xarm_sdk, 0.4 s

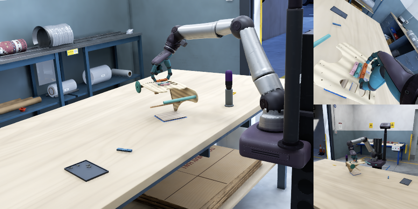R 633 -15 194, -1 1 -100, 48 88 0, 36, tips 15 13 119, 15 83 120, 7 45 63, -10 43 56, -22 41 51. Base. Camera -509 1482 622, 59 -75 -28, -79 -60 -6
arm.set_servo_cartesian([633.2, -15.4, 194.1, -179.9, -0.8, 151.1])
arm.set_gripper_position(319)
arm.move_thumb(14.9, 12.9, 119.1)
arm.move_index(15.2, 82.7, 120.3)
arm.move_middle(6.7, 45.1, 62.6)
arm.move_ring(-9.9, 43.3, 55.7)
arm.move_little(-21.5, 41.4, 51.1)
base.move(0.0, 0.0, 0.0)

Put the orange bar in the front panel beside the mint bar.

arm.set_servo_cartesian([634.5, -17.4, 187.0, -180.1, -0.5, 150.7])
arm.set_gripper_position(186)
arm.move_thumb(15.2, 14.4, 119.2)
arm.move_index(15.9, 77.9, 119.6)
arm.move_middle(6.7, 44.9, 63.2)
arm.move_ring(-10.3, 43.0, 55.6)
arm.move_little(-20.9, 40.7, 51.5)
base.move(-0.1, 0.2, 0.0)
